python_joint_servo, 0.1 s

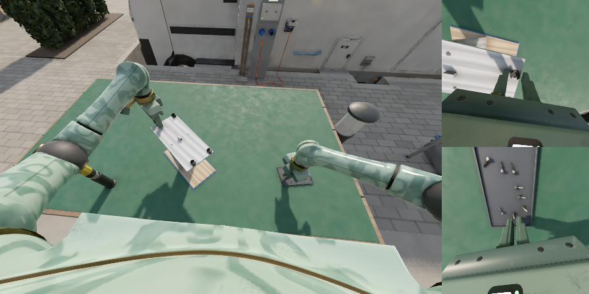R joints 52 47 -87 91 81 -76 140, 401 -273 31, 0 0 -100, -93 -36 0, 7. L joints 48 35 -35 83 99 -133 -149, 515 314 208, 0 0 -100, 67 74 0, 28. Torso joints 412. Base. Head 5 57. Camera 113 7 676, 54 5 -84, 9 -100 0
right.servo_j([0.911, 0.823, -1.514, 1.586, 1.406, -1.318, 2.445])
right.gripper.move(0.007)
left.servo_j([0.844, 0.612, -0.610, 1.443, 1.728, -2.327, -2.605])
left.gripper.move(0.028)
torso.move(0.412)
base.move(0.000, 0.000, 0.000)
head.move(0.094, 0.991)

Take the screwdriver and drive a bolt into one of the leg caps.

right.servo_j([0.894, 0.803, -1.515, 1.556, 1.385, -1.296, 2.436])
right.gripper.move(0.009)
left.servo_j([0.855, 0.618, -0.614, 1.446, 1.747, -2.339, -2.593])
